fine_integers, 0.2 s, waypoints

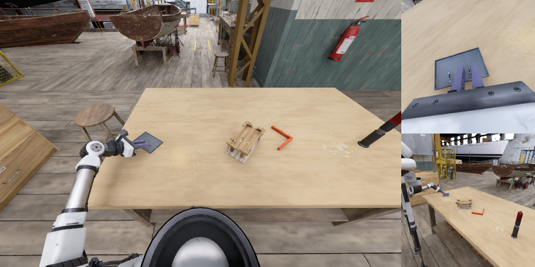R 699 297 42, 63 -51 -58, -63 -78 -1, 15. Base. Head 0 46. Camera 250 0 586, 69 0 -72, 0 -100 0
69851,29699,4194,24085,-8570,12388,1506,0,0,0,-11,8041

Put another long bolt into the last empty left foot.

69905,29650,3747,24103,-8558,12331,1506,1,4,1,-17,8049
